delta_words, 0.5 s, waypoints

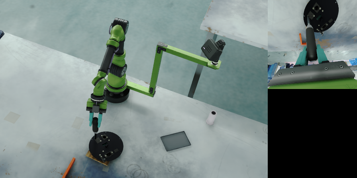R -70 1407 994, -6 87 -49, 100 1 -9, 31. Camera 2383, 6 75 66, 100 -9 0

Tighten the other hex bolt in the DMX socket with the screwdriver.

R down 5 close 30
